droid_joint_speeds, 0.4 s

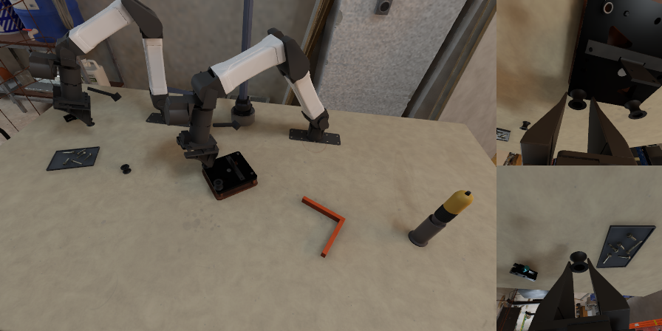R joints -56 -7 121 46 90 0, 218 -532 81, 20 -30 -93, 83 56 0, 26. L joints 54 33 74 57 92 3, 321 -53 61, 18 -20 -96, 77 64 2, 38. Camera 841 160 618, -68 -11 -73, -17 99 1

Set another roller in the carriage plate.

[0.66, 0.19, -0.36, 0.12, -0.01, -0.01, 0.78, -0.23, 0.00, -0.37, 0.24, 0.00, 0.00, 0.49]
